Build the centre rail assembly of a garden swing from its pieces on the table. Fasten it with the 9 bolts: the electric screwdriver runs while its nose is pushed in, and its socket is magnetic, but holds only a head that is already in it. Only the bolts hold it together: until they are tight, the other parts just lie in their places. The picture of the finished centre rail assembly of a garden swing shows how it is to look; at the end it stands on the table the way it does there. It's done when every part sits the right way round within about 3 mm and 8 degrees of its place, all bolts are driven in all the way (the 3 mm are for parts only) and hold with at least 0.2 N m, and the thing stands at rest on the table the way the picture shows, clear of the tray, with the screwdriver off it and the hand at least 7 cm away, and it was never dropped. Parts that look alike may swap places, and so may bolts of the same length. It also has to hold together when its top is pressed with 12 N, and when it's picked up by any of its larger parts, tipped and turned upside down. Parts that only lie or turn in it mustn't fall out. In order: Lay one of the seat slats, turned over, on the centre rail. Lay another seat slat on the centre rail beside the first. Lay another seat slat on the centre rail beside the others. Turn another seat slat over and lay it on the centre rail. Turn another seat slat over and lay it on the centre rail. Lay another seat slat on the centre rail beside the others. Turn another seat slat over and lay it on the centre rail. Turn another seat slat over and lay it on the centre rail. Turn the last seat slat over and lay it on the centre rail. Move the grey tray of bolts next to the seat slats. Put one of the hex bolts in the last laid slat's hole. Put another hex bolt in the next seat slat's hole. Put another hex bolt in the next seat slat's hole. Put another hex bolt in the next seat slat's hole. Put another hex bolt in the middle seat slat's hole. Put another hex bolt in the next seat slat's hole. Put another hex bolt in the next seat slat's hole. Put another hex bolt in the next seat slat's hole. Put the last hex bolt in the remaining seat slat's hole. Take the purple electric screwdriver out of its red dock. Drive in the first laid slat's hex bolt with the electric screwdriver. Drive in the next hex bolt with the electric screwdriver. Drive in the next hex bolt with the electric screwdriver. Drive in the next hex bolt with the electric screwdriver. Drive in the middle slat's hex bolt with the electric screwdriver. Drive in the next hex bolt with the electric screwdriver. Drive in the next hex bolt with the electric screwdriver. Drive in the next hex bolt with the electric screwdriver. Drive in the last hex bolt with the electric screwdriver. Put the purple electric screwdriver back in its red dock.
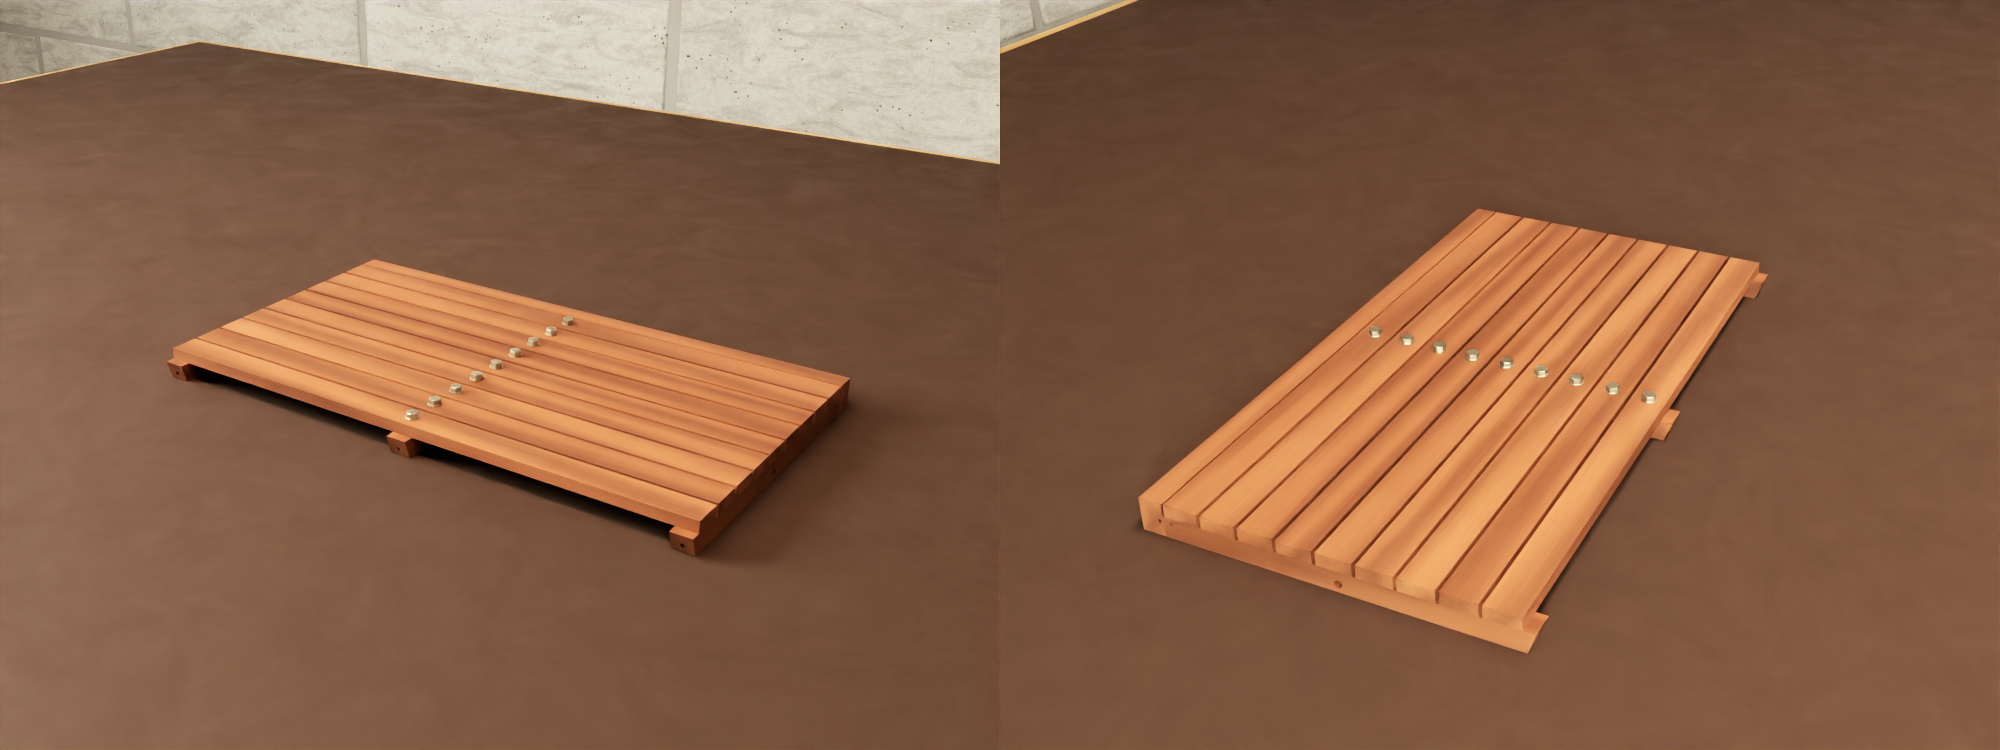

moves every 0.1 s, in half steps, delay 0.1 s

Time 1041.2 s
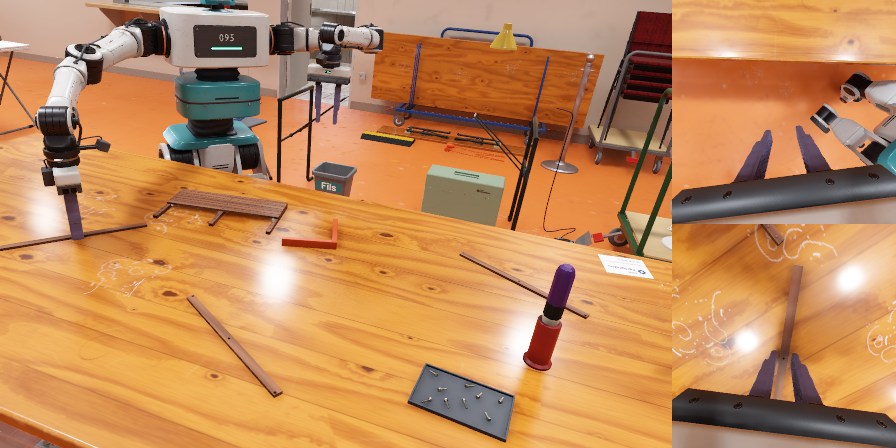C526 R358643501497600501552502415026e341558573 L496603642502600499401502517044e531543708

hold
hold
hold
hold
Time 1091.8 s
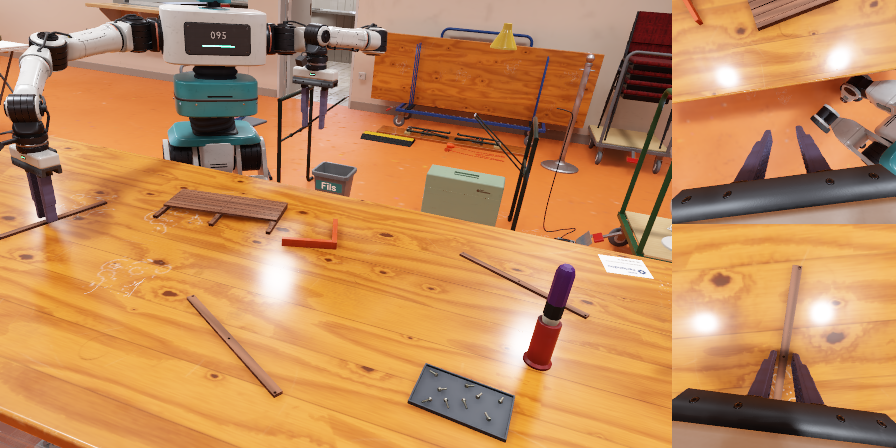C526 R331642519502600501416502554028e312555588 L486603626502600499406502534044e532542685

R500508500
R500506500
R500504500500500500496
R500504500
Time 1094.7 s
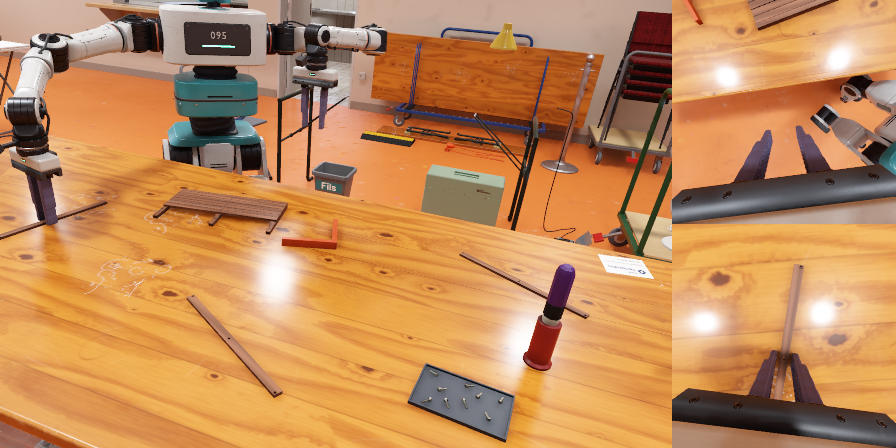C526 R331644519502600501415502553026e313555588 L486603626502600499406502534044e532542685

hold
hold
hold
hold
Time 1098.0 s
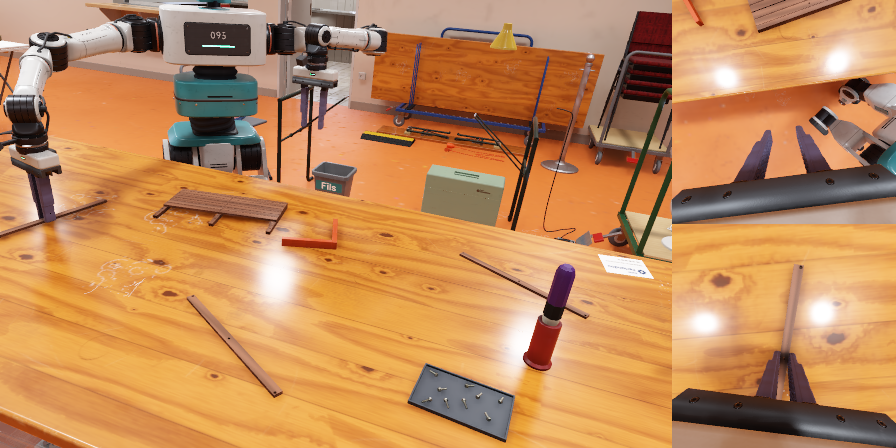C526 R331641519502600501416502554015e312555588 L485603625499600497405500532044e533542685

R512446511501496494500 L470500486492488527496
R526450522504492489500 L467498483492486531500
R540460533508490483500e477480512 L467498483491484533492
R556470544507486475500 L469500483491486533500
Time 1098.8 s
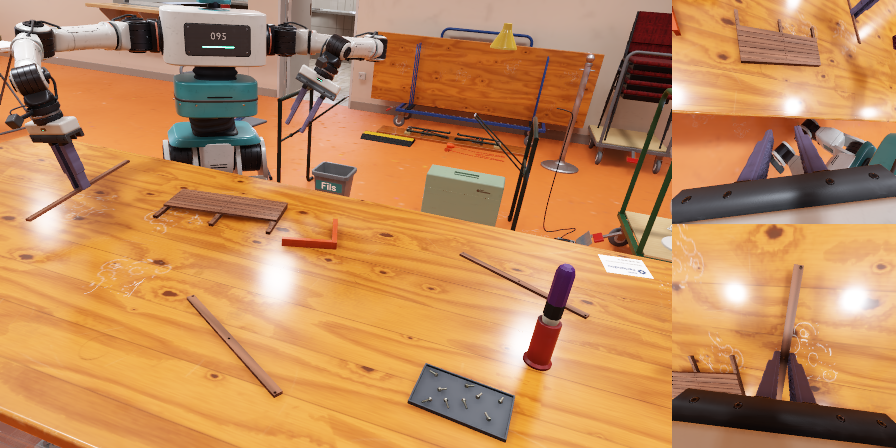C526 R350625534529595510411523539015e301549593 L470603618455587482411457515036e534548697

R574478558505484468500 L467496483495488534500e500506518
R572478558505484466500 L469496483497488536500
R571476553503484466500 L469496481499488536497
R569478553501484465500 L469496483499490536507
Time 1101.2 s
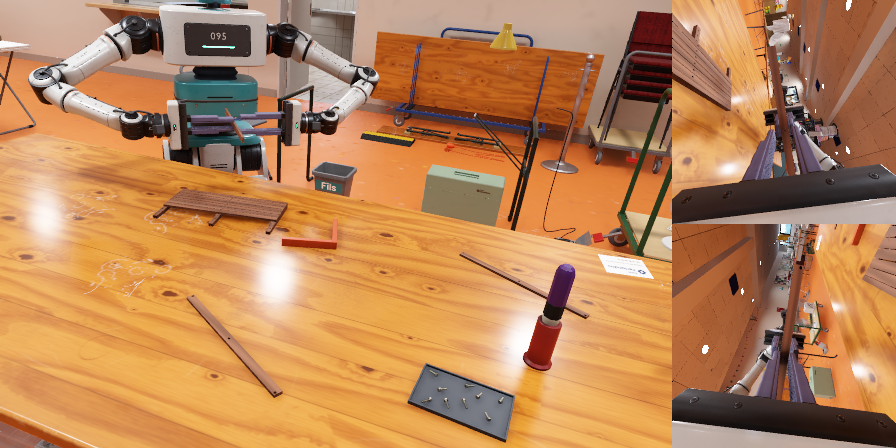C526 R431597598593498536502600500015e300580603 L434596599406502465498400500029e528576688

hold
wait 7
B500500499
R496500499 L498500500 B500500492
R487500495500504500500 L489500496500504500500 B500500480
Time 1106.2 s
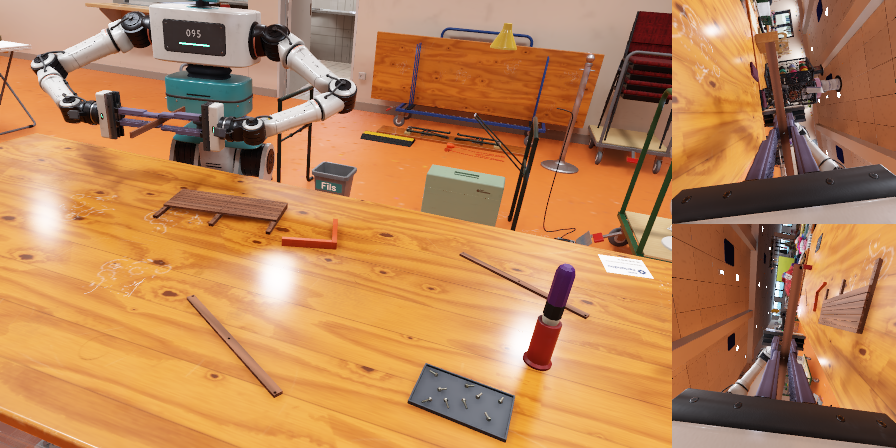C526 R380598592599498486501600499015e269580662 L380595593401502516498400500026e507576622

L494500501
L496500501
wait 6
L498500502500500500474
hold
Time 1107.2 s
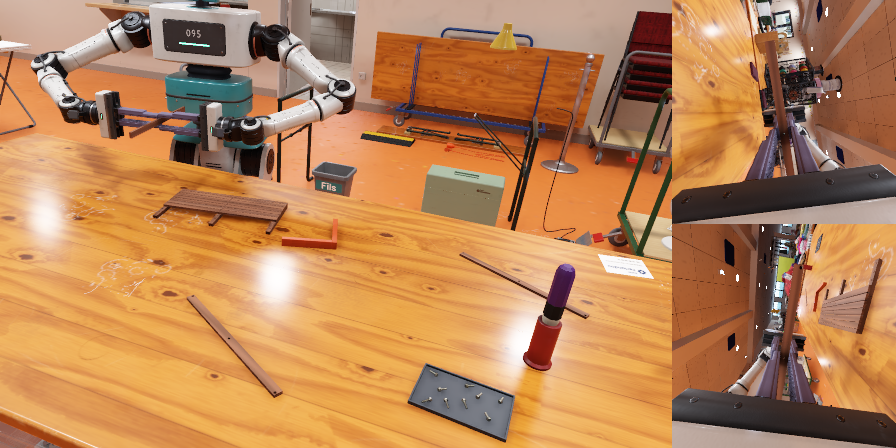C526 R380598592599498486502600499015e269580662 L379595593401502516498400500026e507576621

hold
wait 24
R502500500500500500515
hold
hold
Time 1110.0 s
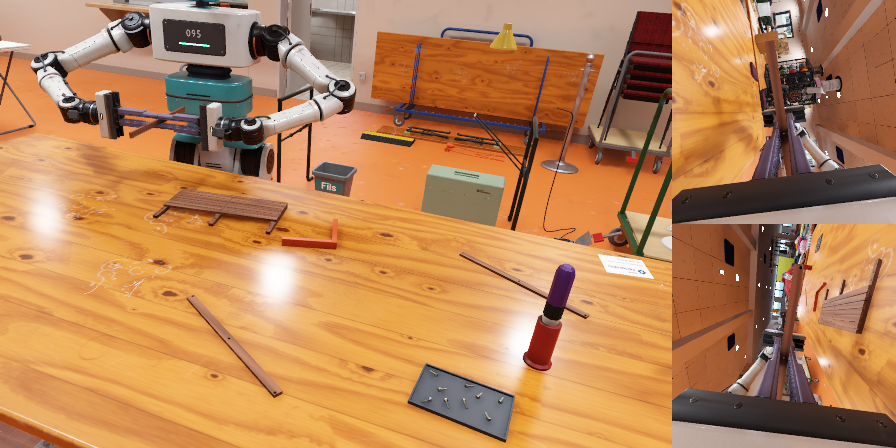C526 R380598592599498486501600499015e269579662 L379595593401502515498400500015e507576621

hold
hold
hold
L500500500
R487498503 L513500497500500498500
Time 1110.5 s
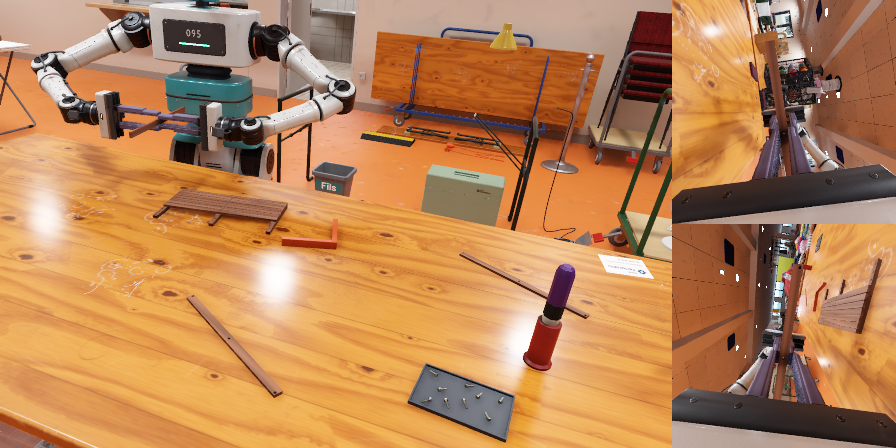C526 R380598592599498486501600499030e269580662 L379595593401502516498400500015e507577621

R466500505 L526500491503500495500
R449502508499500504500 L534500485508500489500
R445502509498500508500 L535500479511500484500
R447502509497500514500 L532500474515498477500
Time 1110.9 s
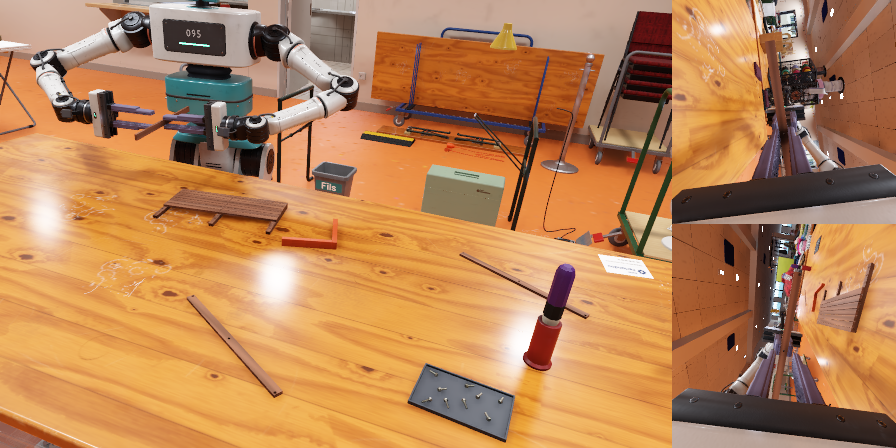C526 R373598593599500485500600498030e266577665 L383595591401506515494400497015e509573622

R453504511494498519500 L525498468520498472500
R461508512492498527500 L523498468521496470500
R465510511493498533500 L523500466521494470500
R469508512493496535500 L525498466521492470500
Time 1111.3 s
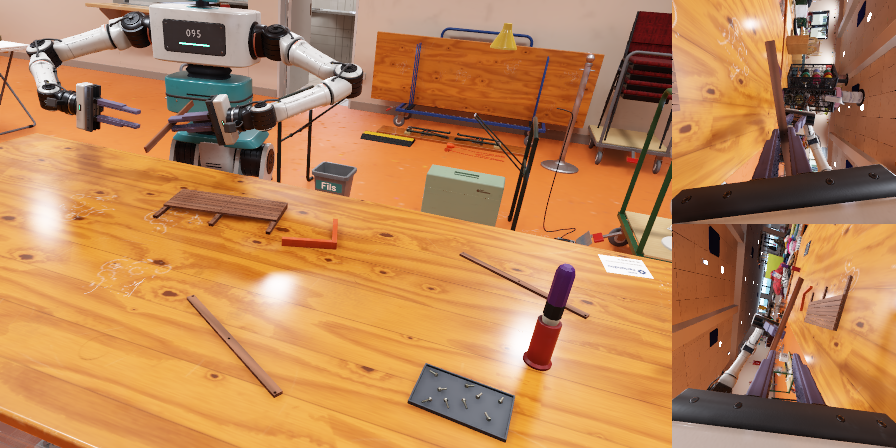C526 R362599596598514486485599494030e262569671 L389595585404523516474405483015e511563620

R469508510493494535500 L523498466521492470500
R467508510492494537500 L523500466519490469500
R467506510492494537500 L525502468519490469500
R467504510493492535500 L525504468519488469500
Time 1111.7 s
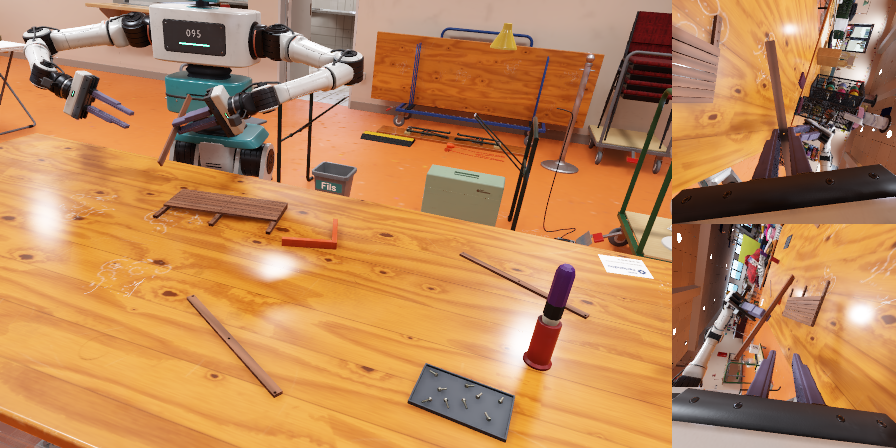C526 R355601598591539487459590487030e259560673 L395595577411542515455417467015e511554618

R465506511493490535500 L523510466519486469500
R465506511493490535500 L523514468518486471500
R465506509495490536500 L525518466516484471500
R465506509497490536500 L525520466514484470500e477462481
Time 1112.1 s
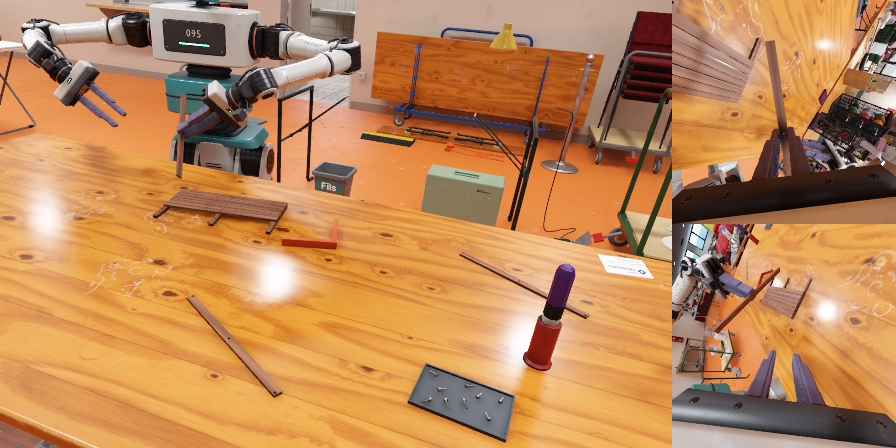C526 R347602600578562490437575479030e258555674 L400598569421560514442435450015e508546614

R465504511497488534500 L525520468514482470500
R465504513497488534500 L525520468514480470500
R465504513497488534500 L527520469512480470500
R465504511497486534500 L527518467510480469500
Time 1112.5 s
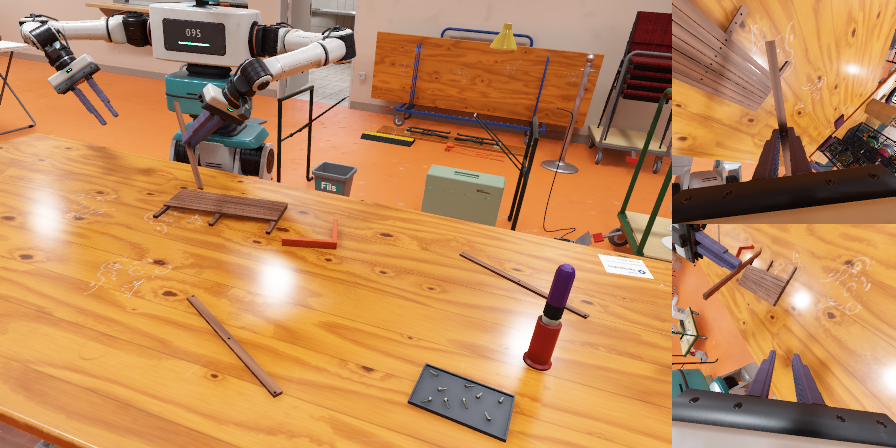C526 R339603602559580493422555471030e259552671 L406603562434575512438456435015e503539610

R463502511499486535500 L527520467510480471500
R463502511501486535500 L528524465510478471500
R463502513501486535500 L526528464508478471500
R463502513503486535500 L525532466508478471500
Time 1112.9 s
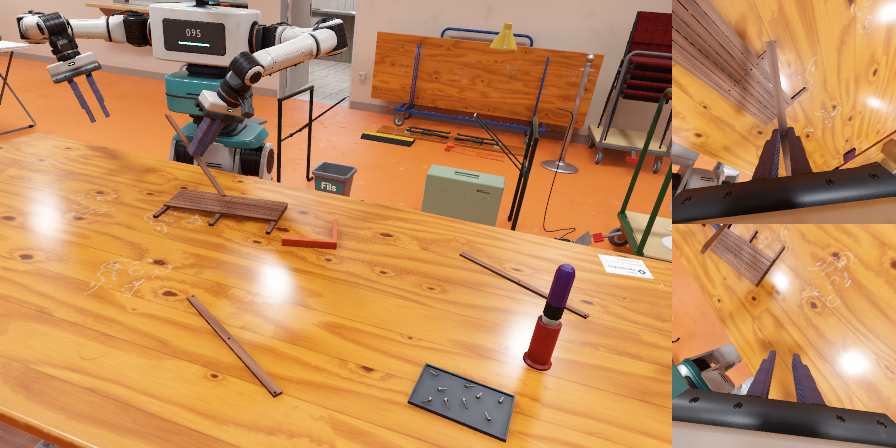C526 R330603605536593497414532461030e260549666 L412608554451586510442475423015e496533605

R463500511503486533500e511482468 L528536465506476473500
R467500510504486531500 L528538465504474472500
R470500508503488527500 L527538467502474472500
R476500505502492519500 L527538467502476472500
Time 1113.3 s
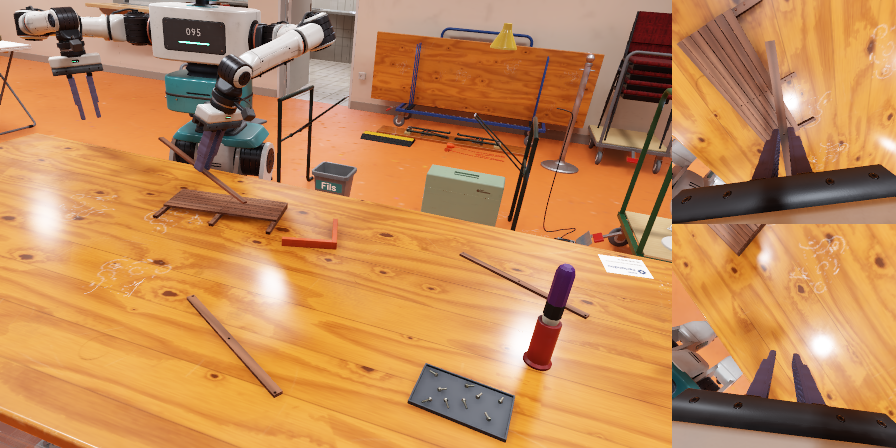C526 R322603607511599501413511452030e262546660 L419616546469595507454491412015e486530601

R485500505504494511500 L527538469500476471500e457514483
R493500503e503496495 L527538469499474473500
R500498500500500502500 L525538468499476475500e461522484
R500498500 L520538473498480479500
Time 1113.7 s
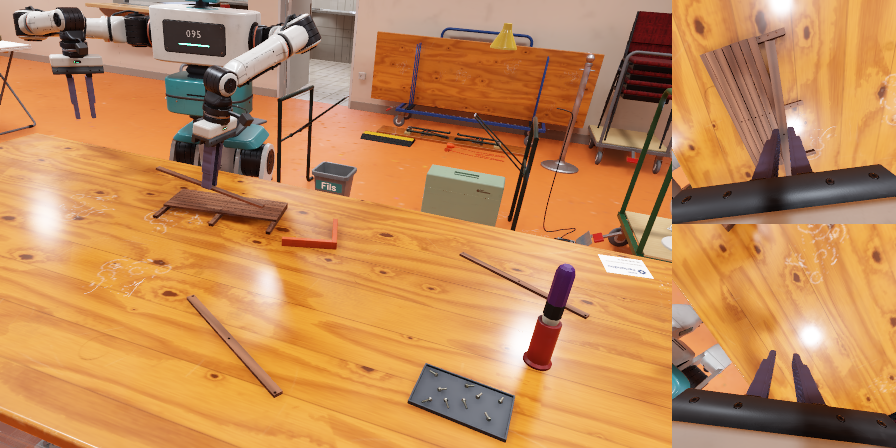C526 R318603608502600503415503448030e263546657 L425625539488599504471501404015e476532596

L516544481497484485500e473530490
L513542488496492491500
L507536495499496496500
L503524496
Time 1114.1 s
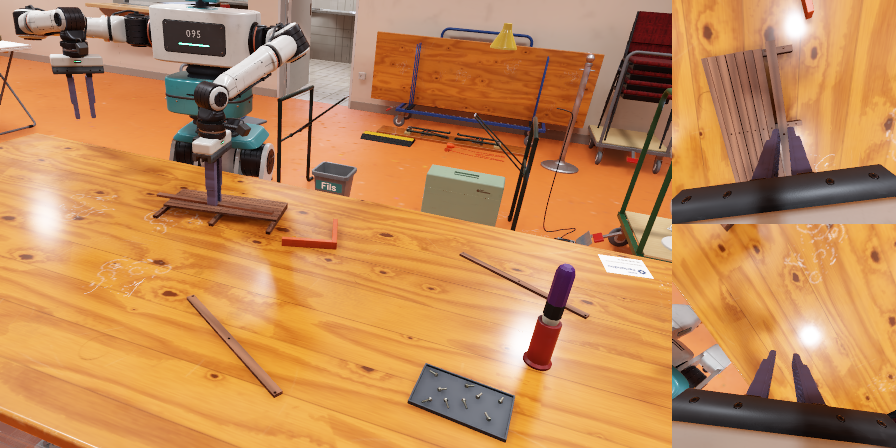C526 R318603608501600503414502448030e263546657 L429634535500600502483502402015e470539594

L500516500
L498508500
hold
hold
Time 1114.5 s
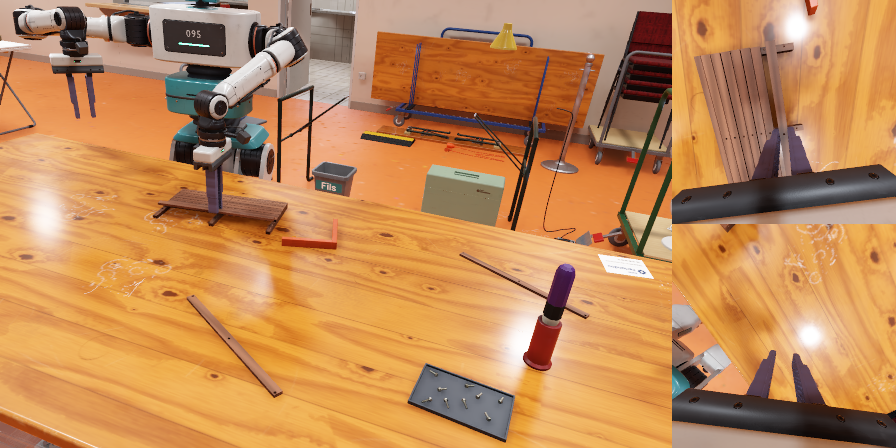C526 R318602608501600502414502448030e263545657 L430638534501600502484502401015e469541593

hold
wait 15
L500502502
L503506507
L504510509
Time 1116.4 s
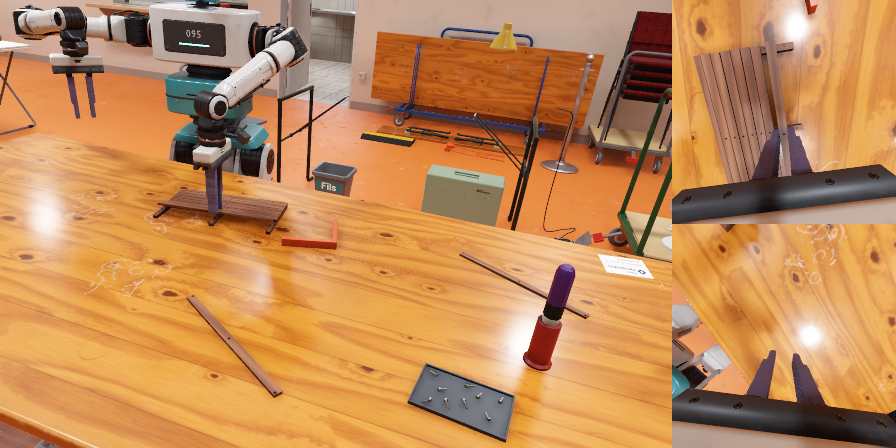C526 R318603608501600503414502448030e263545657 L430638534501600502483502401015e469541593

L502510509
L501510506
L501508504
L502506502
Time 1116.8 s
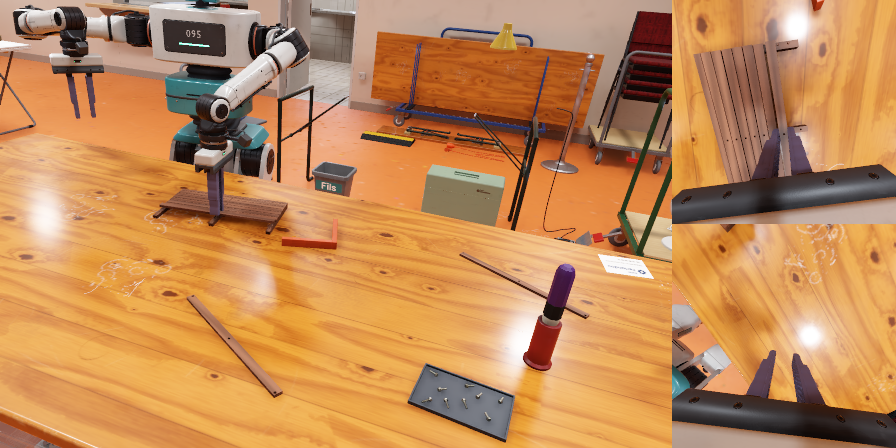C526 R318603608501600503414502448030e263545657 L430640536501600502484502401015e470541594

L502504502
hold
hold
hold
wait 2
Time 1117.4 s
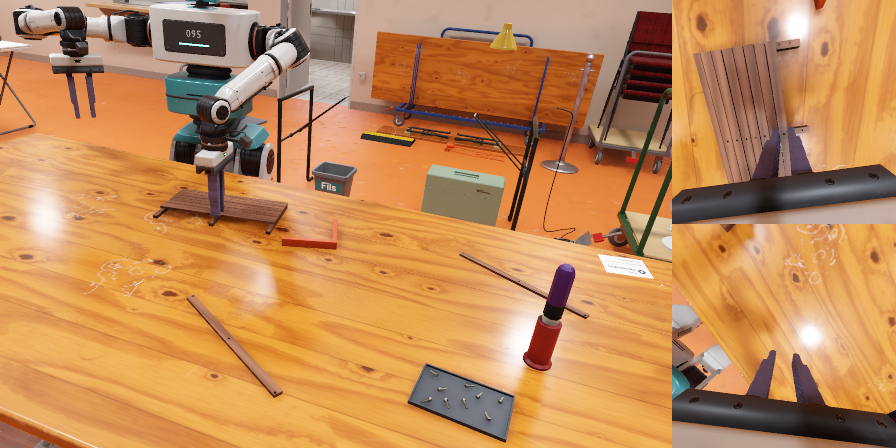C526 R318603608501600503414502448030e263545657 L430641537501600502484502401015e470542594

hold
hold
hold
hold
hold
hold
hold
hold
hold
L500498500
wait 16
L500500502500500500514
L500500502500500500506
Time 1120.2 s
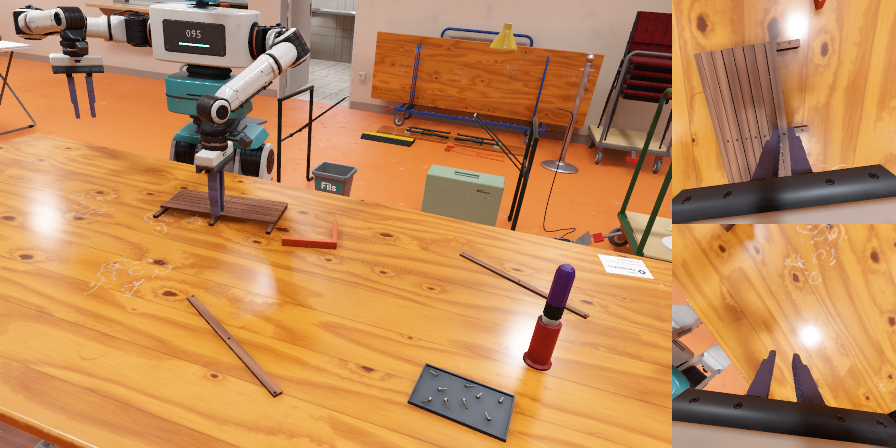C526 R318603608501600503414502448030e263545657 L430641537501600502484502401015e471542594

hold
hold
hold
hold
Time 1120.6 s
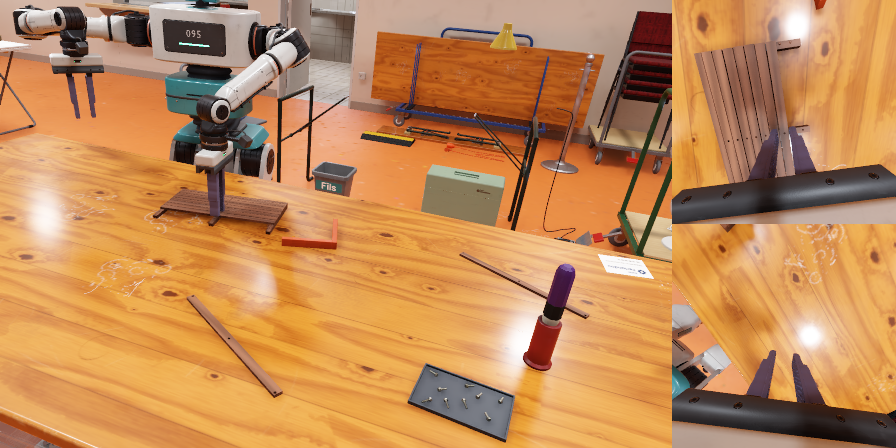C526 R318603608501600503414502448030e263545657 L430641537501600502484502401021e471541594

L500498500500500500510
L500484498
L500470498500500500523
L500466500
L500468502
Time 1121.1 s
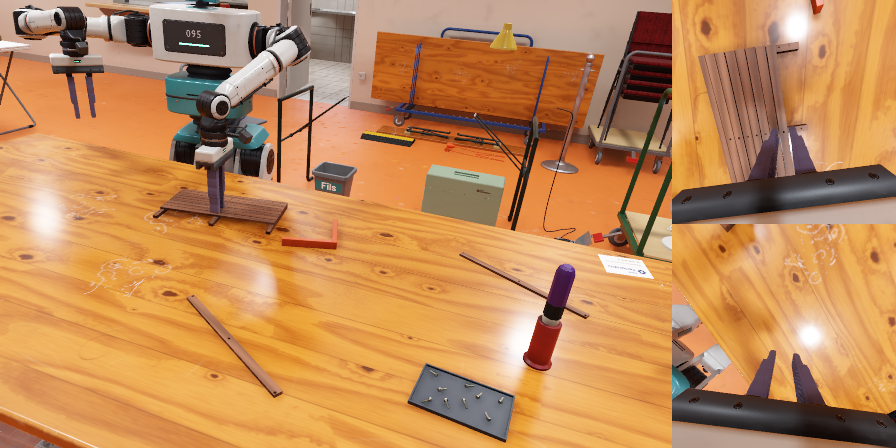C526 R318603608501600503414502448030e263545657 L430637536501600502484502401021e471540594

L500480502
hold
hold
hold
L500500500
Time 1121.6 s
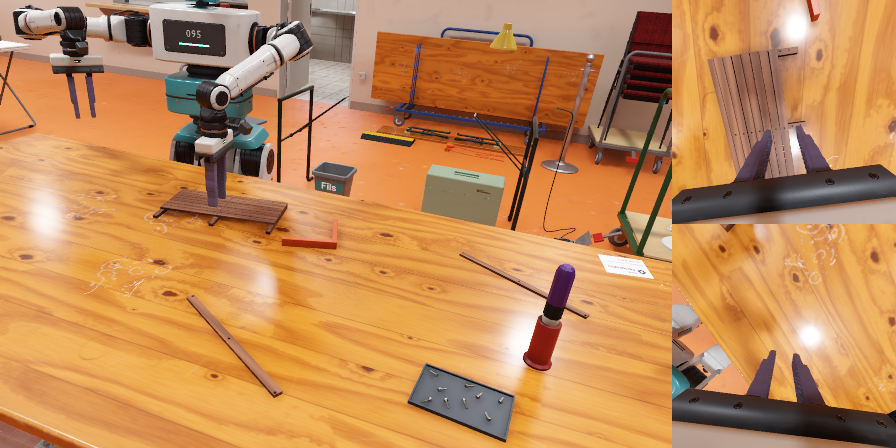C526 R318603608501600503414502448030e263545657 L430633537501600502484502401044e472537595

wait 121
L500498500
L501490506500506500500
L501480513500514500500
L504476519500526500500
L505476526500536500500
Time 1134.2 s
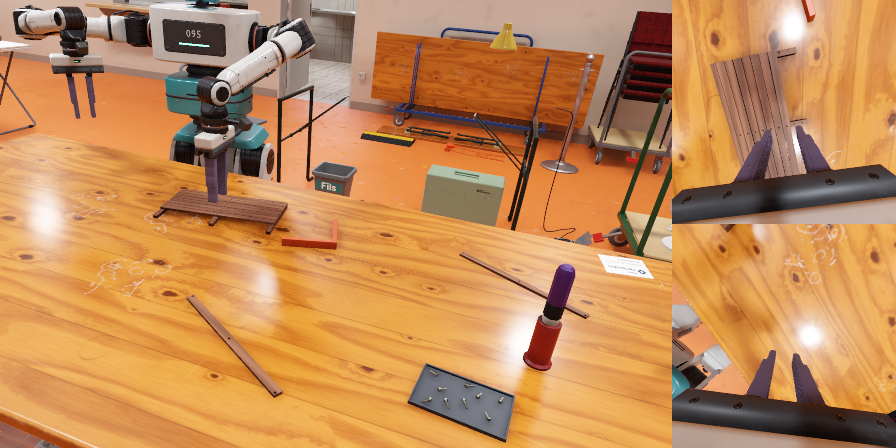C526 R318603608501600503414502448030e263545657 L431630539501600502476502403044e474535595

L506476530500542500500
L507478534500546500500
L509480537500546500500
L510482539502546500500
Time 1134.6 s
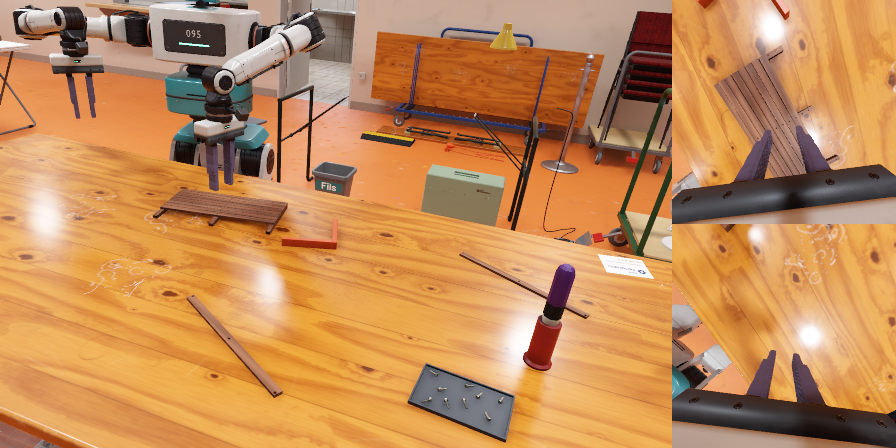C526 R318603608501600503414502448030e263545657 L432625546501600501445501416044e480531598

L510482539502548498500
L511482537500548500500
L511482537500548500500e529484518
L511482537502548500500
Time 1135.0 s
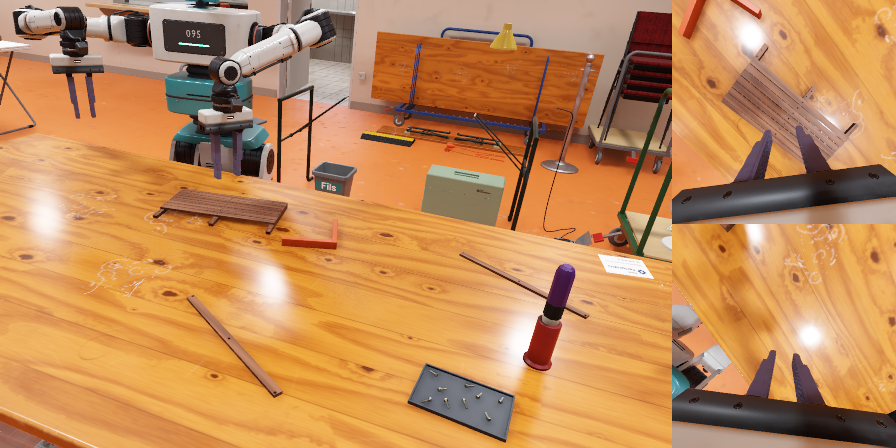C526 R318603608501600503414502448030e263545657 L434621555502600500419502442044e488529602

L510482539502548500500
L510482539500546500500
L511480537500546498500
L509480537502548498500
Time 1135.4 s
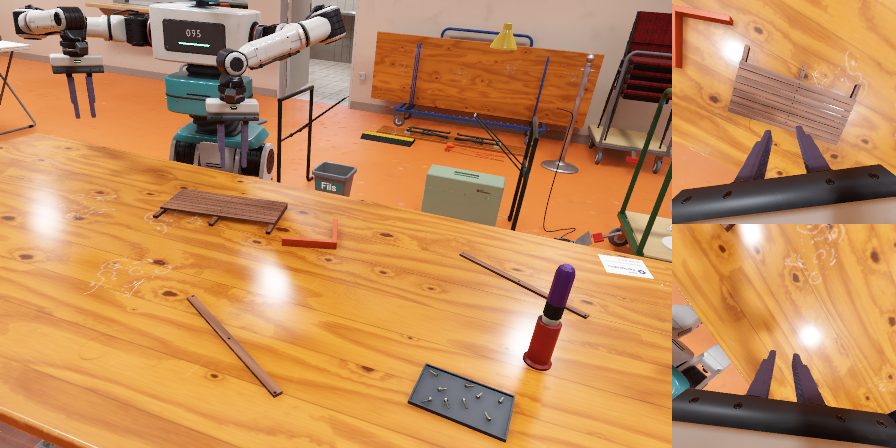C526 R318603608501600503414502448030e263545657 L436617564502600499403502475044e494526607

L509480537502548500500
L508482539500546500500
L508480539500546500500e522492521
L509480537502548500500
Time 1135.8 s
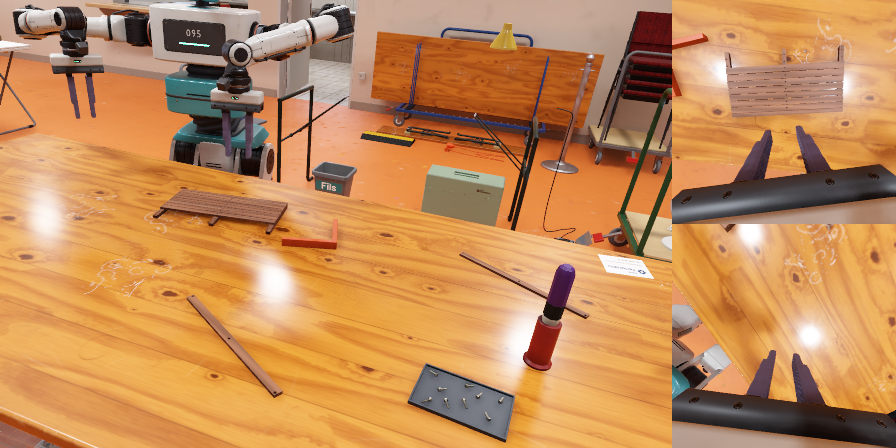C526 R318603608501600503414502448030e263545657 L438612573502600498401502512044e500526611

L509480537502548500500
L508482539500548500500
L508482539500548498500
L511480537502546498500
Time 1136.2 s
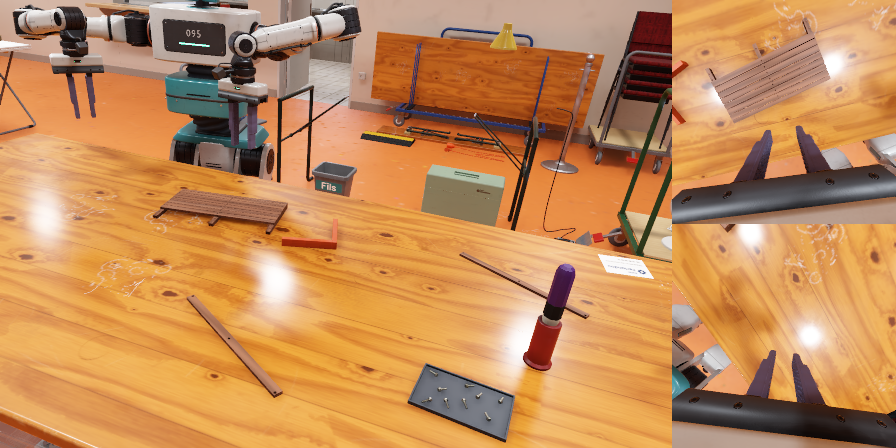C526 R318602608501600503414502448030e263545657 L440608581501600498412502548044e505525616

L510482533502542500500
L508484528502536500500e515496517
L504488521500526500500
L501494515500516500500
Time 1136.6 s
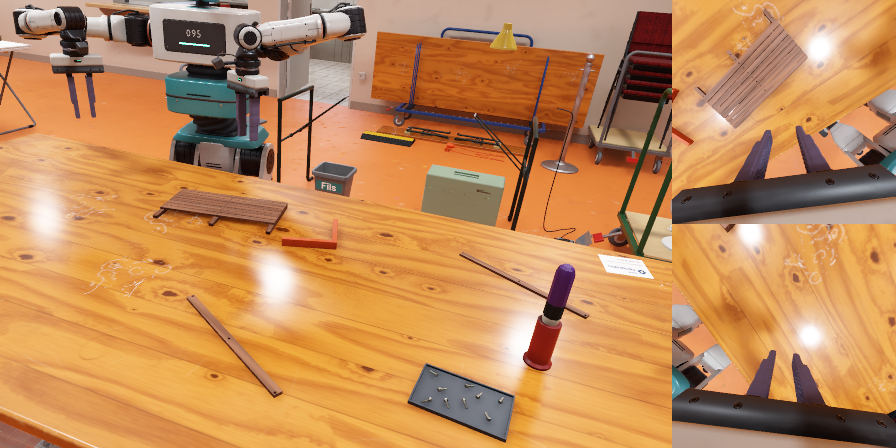C526 R318602608501600502414502448030e263545657 L442604588501600498431502572044e509525620

L501498506
L500500502502502498500
L500500500
L500500500500500500500
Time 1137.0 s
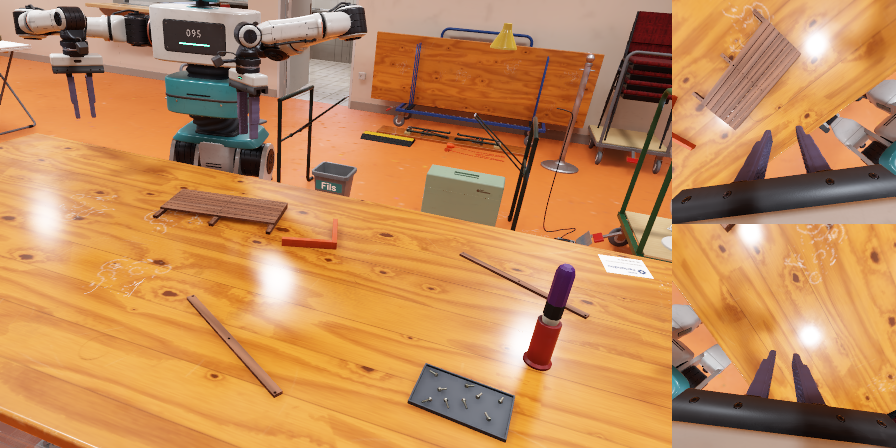C526 R318603608501600503414502448030e263545657 L442603590501600498435502576044e510525621

hold
hold
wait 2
R502500498500498500500 L502500500 B500500504
R505500495 L507500504500498500500 B500500511
